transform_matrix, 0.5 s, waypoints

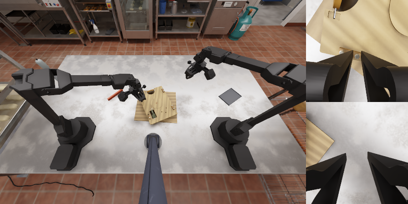R 397 -242 901, 12 11 -99, 64 -77 0, 30. L 283 81 822, 10 -15 -98, -84 -54 -1, 11. Head 0 60. Camera -93 0 1412, 50 0 -87, 0 -100 0
right matrix: 0.756 0.642 0.123 0.397 0.634 -0.766 0.105 -0.242 0.162 -0.001 -0.987 0.901; gripper: 0.030
left matrix: 0.526 -0.844 0.100 0.283 -0.831 -0.536 -0.148 0.081 0.178 -0.005 -0.984 0.822; gripper: 0.011
head: 0.001 1.046

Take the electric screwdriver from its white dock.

right matrix: 0.757 0.642 0.124 0.397 0.633 -0.767 0.106 -0.242 0.163 -0.002 -0.987 0.901
left matrix: 0.528 -0.844 0.100 0.283 -0.830 -0.537 -0.149 0.085 0.179 -0.004 -0.984 0.842
